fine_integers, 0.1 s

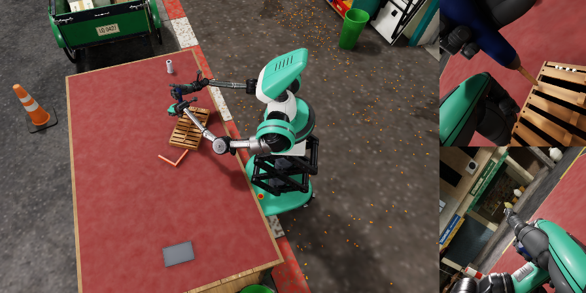R 680 -42 229, 13 99 5, 99 -14 0, 0, tips 66 95 80, 22 49 84, 5 44 81, -12 41 75, -29 49 78. L 682 -36 62, 0 0 -100, -79 61 0, 0, tips 21 -44 81, 17 -48 125, 7 -43 74, -10 -40 66, -22 -39 59. Base. Camera 129 1146 1579, 13 -55 -83, -98 -21 -2
67961,-4161,22852,-12688,-11128,-13362,0,6601,9490,7972,2170,4881,8367,476,4406,8128,-1151,4082,7519,-2904,4895,7791,68178,-3613,6249,13826,-28190,65,0,2054,-4419,8050,1716,-4791,12457,670,-4318,7418,-1003,-4005,6602,-2214,-3911,5933,0,0,0

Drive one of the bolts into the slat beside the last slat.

68051,-4182,23100,-12699,-11131,-13359,0,6464,9602,8001,2176,4840,7984,478,4439,7642,-1153,4145,7159,-2894,4887,7728,68187,-3620,6257,13822,-28193,64,25,2053,-4428,8035,1704,-4861,12472,668,-4317,7427,-1005,-4004,6611,-2159,-3908,5959,-1,6,1
